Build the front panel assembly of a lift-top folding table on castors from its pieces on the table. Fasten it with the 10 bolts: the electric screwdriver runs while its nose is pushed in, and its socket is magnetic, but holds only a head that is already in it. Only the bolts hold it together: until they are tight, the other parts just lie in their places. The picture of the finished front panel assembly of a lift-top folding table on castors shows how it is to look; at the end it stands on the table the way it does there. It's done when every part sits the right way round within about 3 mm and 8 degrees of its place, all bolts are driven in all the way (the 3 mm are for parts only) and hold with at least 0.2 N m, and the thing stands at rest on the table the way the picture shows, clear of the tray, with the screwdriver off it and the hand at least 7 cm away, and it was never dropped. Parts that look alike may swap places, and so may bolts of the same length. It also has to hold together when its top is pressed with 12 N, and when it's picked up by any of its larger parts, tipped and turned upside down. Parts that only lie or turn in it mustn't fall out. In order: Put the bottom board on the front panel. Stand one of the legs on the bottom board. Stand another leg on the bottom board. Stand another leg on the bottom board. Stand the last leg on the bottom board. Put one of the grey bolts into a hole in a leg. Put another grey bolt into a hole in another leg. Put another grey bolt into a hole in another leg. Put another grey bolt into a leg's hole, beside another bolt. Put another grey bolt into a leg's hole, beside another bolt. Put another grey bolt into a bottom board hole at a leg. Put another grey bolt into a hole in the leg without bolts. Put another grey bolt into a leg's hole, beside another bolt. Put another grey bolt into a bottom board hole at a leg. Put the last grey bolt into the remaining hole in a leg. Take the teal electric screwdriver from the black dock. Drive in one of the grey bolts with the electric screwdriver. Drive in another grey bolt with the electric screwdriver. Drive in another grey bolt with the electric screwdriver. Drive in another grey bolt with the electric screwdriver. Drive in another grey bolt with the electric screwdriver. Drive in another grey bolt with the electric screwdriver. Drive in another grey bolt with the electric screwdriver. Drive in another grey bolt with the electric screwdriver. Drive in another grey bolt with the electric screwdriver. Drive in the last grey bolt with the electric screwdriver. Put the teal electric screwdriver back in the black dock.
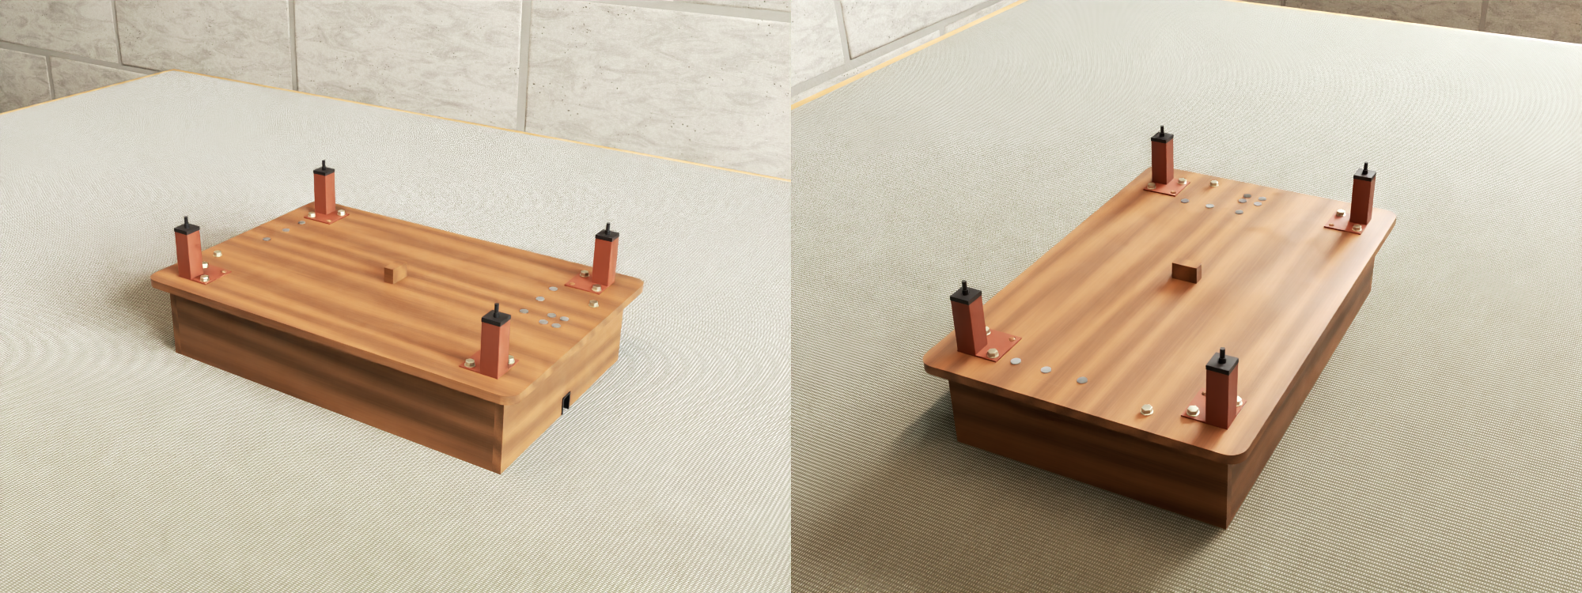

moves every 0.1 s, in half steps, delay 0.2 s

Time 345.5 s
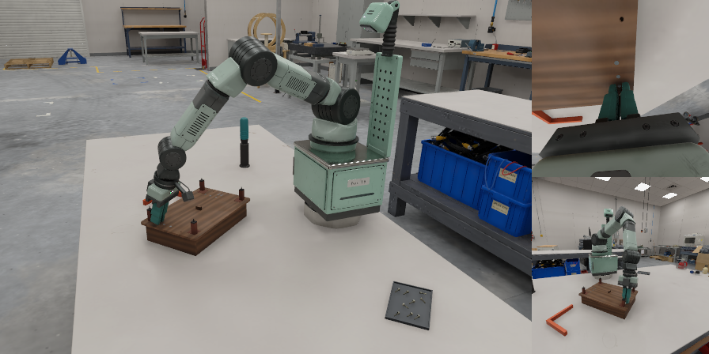C522 R420647527472595512462500408010e492532526

hold
hold
hold
hold
hold
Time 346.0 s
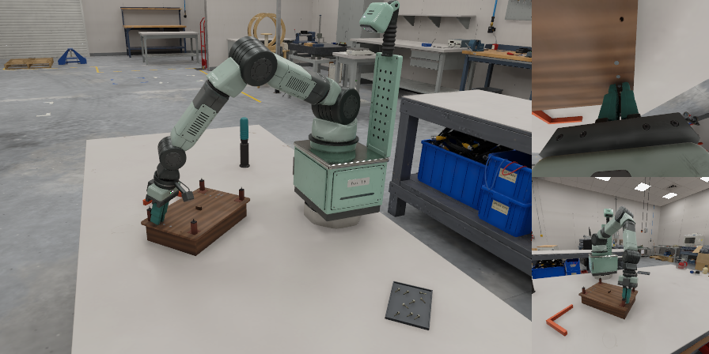C522 R420647527472595512462500408010e492532526

hold
hold
hold
hold
hold
